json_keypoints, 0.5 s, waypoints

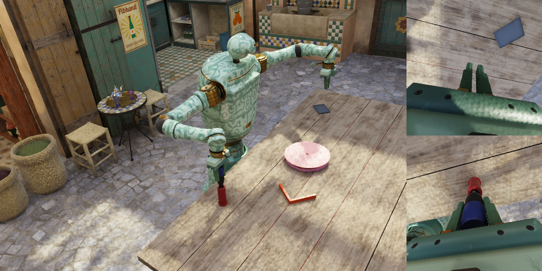R 345 -536 169, 0 0 -100, -1 -100 0, 37. L 461 392 242, 0 0 -100, 1 100 0, 9. Base. Camera 1136 -1468 1173, -57 62 -54, 78 62 -11
{"right": {"points": [344.8, -535.6, 288.7, 345.2, -507.5, 168.6, 344.5, -564.7, 168.8]}, "left": {"points": [460.4, 391.6, 361.5, 460.9, 406.2, 241.5, 460.7, 377.1, 241.5]}, "base": [0.0, 0.0, 0.000]}

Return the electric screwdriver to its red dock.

{"right": {"points": [346.1, -536.0, 279.0, 346.6, -516.2, 159.0, 346.1, -556.6, 159.1]}, "left": {"points": [460.6, 391.9, 361.4, 461.2, 406.7, 241.4, 460.9, 377.2, 241.4]}}
